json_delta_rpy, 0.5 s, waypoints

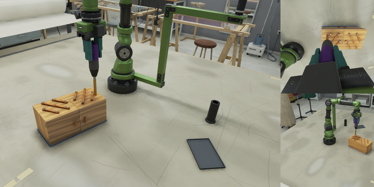R 321 89 1062, 1 3 -100, 100 -9 0, 37. Camera 879 607 1348, -75 -42 -51, -52 85 6

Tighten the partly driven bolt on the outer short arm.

{"arm": {"position": {"x": 3.3, "y": 3.2, "z": -9.9}, "grip": 0.29}}
